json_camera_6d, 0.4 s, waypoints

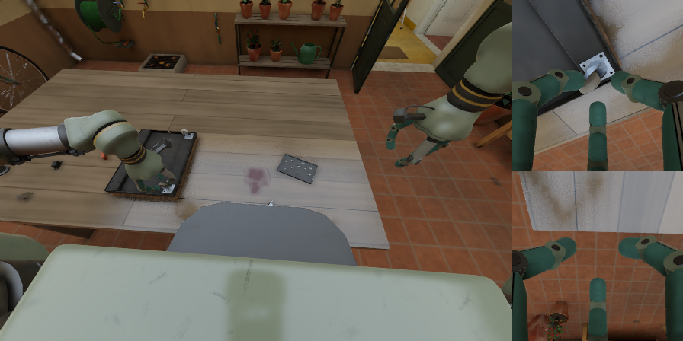R 369 -42 428, 0 53 85, 54 -71 45, 46, tips 0 -31 147, 26 16 147, -27 16 147. L -316 38 574, -2 50 86, 100 9 -3, 30, tips 0 23 146, 20 -11 147, -20 -11 147. Base. Camera 1361, 0 -53 -85
{"right": {"position": [0.369, -0.042, 0.428], "rotation": [-0.844, -0.456, 0.284, 0.537, -0.713, 0.450], "gripper": 0.046, "thumb": [0.000, -0.031, 0.147], "index": [0.026, 0.016, 0.147], "middle": [-0.027, 0.016, 0.147]}, "left": {"position": [-0.316, 0.038, 0.574], "rotation": [0.093, -0.859, 0.503, 0.996, 0.088, -0.034], "gripper": 0.030, "thumb": [0.000, 0.023, 0.146], "index": [0.020, -0.011, 0.147], "middle": [-0.020, -0.011, 0.147]}, "base": [0.000, 0.000, 0.000]}

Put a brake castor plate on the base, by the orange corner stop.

{"right": {"position": [0.369, -0.042, 0.428], "rotation": [-0.844, -0.456, 0.283, 0.537, -0.713, 0.451], "gripper": 0.046, "thumb": [0.000, -0.030, 0.146], "index": [0.026, 0.015, 0.146], "middle": [-0.026, 0.015, 0.147]}, "left": {"position": [-0.317, 0.022, 0.548], "rotation": [0.093, -0.859, 0.503, 0.996, 0.088, -0.034], "gripper": 0.030, "thumb": [0.000, 0.023, 0.146], "index": [0.020, -0.011, 0.147], "middle": [-0.020, -0.011, 0.147]}, "base": [0.000, 0.001, 0.000]}
